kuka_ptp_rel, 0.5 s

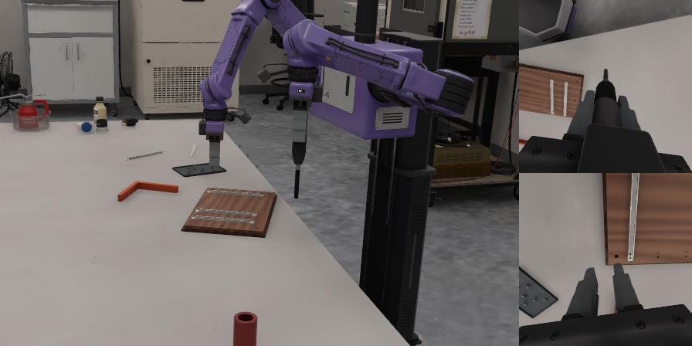R joints 138 -6 22 104 -6 -42 66, 469 -86 96, 0 0 -100, 36 93 0, 24. L joints 116 79 83 110 51 135 -48, 434 382 285, 0 0 -100, 49 87 0, 32. Torso joints 708. Base. Camera 1130 1771 667, -38 -88 -29, -92 39 4

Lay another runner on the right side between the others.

R: PTP_REL {A1 -0.71, A2 12.97, A3 -7.62, A4 1.92, A5 -8.49, A6 0.42, A7 -17.46}
R: GRIP(31.0)
L: PTP_REL {A1 0.00, A2 0.06, A3 0.00, A4 0.00, A5 0.00, A6 -0.01, A7 -0.05}
L: GRIP(21.9)
